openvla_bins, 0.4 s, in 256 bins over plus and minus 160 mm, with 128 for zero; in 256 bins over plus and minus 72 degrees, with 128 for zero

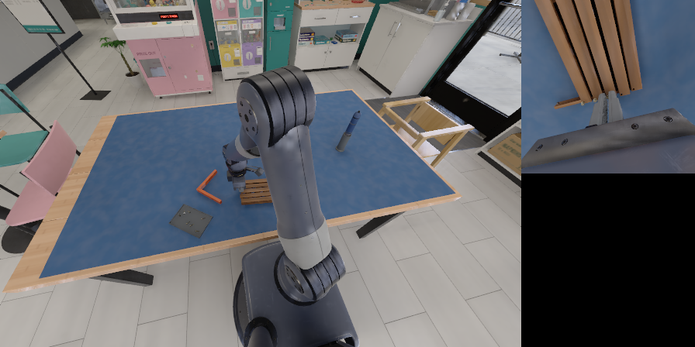R -85 64 760, 0 60 80, 11 79 -60, 6. Base. Camera 687, 0 -60 -80

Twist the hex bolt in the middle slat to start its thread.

127 126 126 128 128 128 8 128 128 128
